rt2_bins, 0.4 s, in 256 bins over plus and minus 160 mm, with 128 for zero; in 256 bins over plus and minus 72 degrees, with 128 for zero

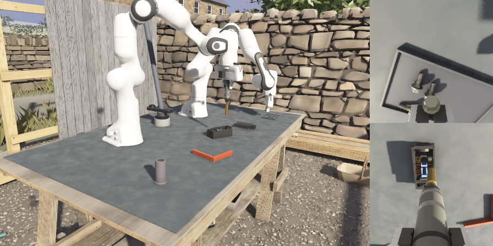R 437 13 287, 1 0 -100, 88 -47 1, 31. L 495 606 57, 0 -1 -100, -42 91 -1, 5. Camera 1057 -1378 490, -52 81 -27, 84 54 2

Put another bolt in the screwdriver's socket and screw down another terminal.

0 128 128 128 128 128 128 255 122 62 146 111 132 141 255
